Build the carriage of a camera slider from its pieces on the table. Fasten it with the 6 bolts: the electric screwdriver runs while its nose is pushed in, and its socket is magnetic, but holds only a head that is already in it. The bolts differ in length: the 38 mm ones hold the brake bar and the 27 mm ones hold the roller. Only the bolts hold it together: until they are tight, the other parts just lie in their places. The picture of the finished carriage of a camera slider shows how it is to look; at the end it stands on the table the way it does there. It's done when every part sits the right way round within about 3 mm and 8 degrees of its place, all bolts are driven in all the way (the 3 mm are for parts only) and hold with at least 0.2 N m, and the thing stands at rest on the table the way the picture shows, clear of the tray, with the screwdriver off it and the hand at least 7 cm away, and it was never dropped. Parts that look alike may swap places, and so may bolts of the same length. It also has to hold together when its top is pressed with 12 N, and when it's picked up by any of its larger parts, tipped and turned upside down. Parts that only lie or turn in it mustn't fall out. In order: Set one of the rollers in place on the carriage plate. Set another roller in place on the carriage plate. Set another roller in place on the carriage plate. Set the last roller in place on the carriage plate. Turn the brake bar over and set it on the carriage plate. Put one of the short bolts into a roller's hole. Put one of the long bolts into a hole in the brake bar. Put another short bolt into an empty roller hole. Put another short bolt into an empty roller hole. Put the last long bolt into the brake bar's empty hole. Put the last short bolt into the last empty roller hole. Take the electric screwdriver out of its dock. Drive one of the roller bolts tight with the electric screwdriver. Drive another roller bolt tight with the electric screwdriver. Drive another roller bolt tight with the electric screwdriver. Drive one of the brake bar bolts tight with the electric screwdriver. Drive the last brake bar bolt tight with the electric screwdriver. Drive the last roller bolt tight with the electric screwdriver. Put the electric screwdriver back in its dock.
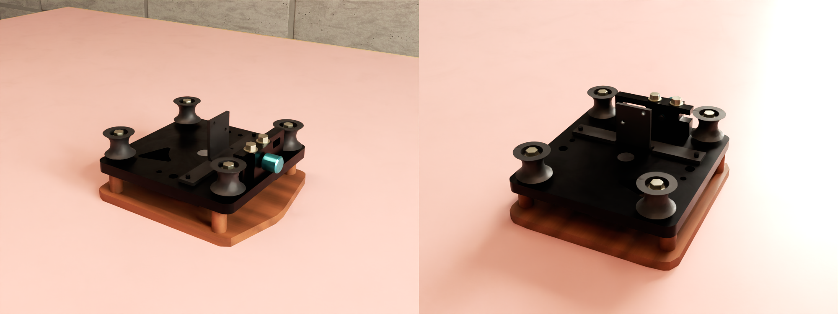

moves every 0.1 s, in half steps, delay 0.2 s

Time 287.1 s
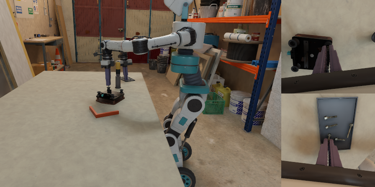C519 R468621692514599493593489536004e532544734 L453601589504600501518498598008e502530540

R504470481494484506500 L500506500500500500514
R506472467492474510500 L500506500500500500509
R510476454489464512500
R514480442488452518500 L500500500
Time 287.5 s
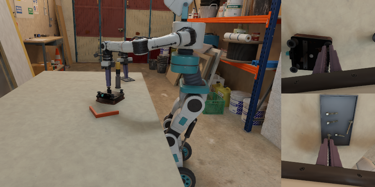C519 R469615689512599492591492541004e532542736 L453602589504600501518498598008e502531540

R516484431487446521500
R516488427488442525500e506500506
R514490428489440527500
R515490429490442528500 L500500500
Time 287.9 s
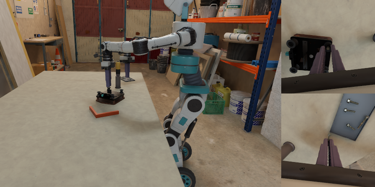C519 R473610675503599487571508570004e534542738 L453603589504600501518498598017e502531540

R516488427493442529500 L499496498
R516486427494442531500 L499488498
R516488424497442531500 L499480498
R519490424498444533500 L500472500
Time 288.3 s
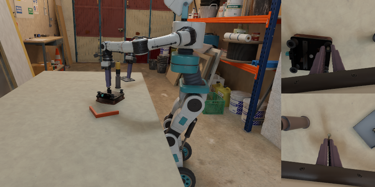C519 R479606657489597478529524593004e535543738 L453602589504600501518498598017e502530540

R520488429499444534500 L502462503502502499505
R519488432502446535500 L514458510508508494500
R520490429504446538500 L526462521513512491500
R518492430506448537500 L539472529522518485500
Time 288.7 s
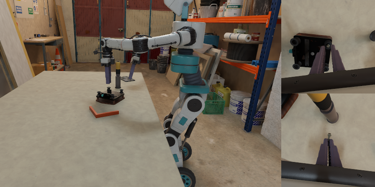C519 R487603638474592469474525593004e533545734 L453595589505600503520497598017e502527539

R517492433506454534500 L552482537531524482497
R514494445506462530500 L562490542538528482500
R509494460505470525500 L569496545544532483507
R505494472504478517500 L571500548547530483500
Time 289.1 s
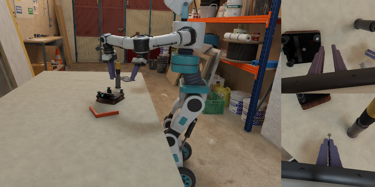C519 R493602625464585462439510579004e530545730 L461590595516597517531479593022e504528536

R503498483501488509500 L568502548546528486500
R500500493501496504500 L561506544541522489500
L553508539533516492500
L540512531523512494500
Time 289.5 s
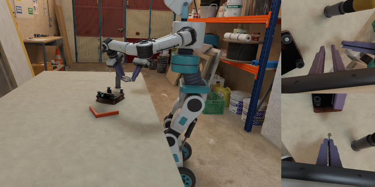C519 R495602619459581458426497567004e528546727 L476592605535582545547443568019e510537530

R500500500500500500500 L527514523512506497500
L517512515506502498500
L507506507
L502504503
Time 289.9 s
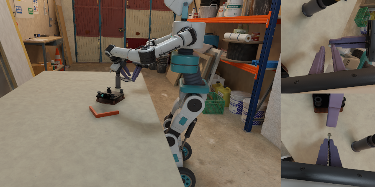C519 R495602619459581458426497567004e528546727 L484595611542574553549433555019e512541529

hold
hold
hold
hold
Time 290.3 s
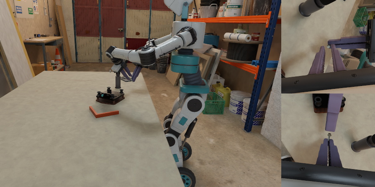C519 R495602619459581458426497567004e528546727 L485596612542573554549432554019e512542529

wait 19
L500500500500502500500
L501502502502502499500
L503504505503500498500
L507506507504500499500
L509508510
L508510512
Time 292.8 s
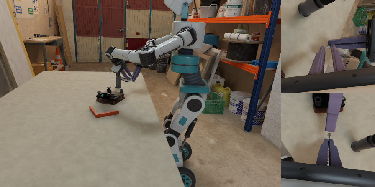C519 R495602619459581458426497567004e528546727 L485596613543572554549431553019e512543530

L506508508502500499500
L502506503
hold
hold
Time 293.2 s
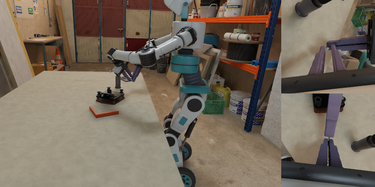C519 R495602619459581458426497567004e528546727 L487598615543571556549430552019e512544530

L500500500500500500481
hold
hold
hold
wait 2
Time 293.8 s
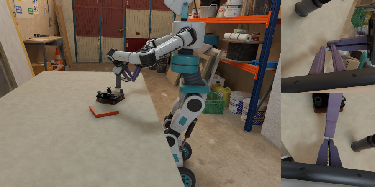C519 R495602619459581458426497567004e528546727 L487598615543571556549430552008e512544530

hold
hold
hold
hold
hold
